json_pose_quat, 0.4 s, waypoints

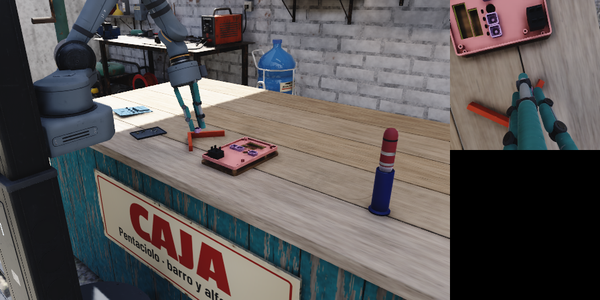R 438 -91 840, -1 -33 -94, -87 -45 17, 27. Base. Camera -368 -955 1242, 68 63 -38, 67 -74 -2
{"arm": {"position": [0.438, -0.091, 0.840], "rotation": [0.148, 0.849, -0.501, 0.082], "gripper": 0.027}, "base": [0.000, 0.000, 0.000]}

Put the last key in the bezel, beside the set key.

{"arm": {"position": [0.463, -0.227, 0.845], "rotation": [0.149, 0.849, -0.500, 0.085], "gripper": 0.020}}
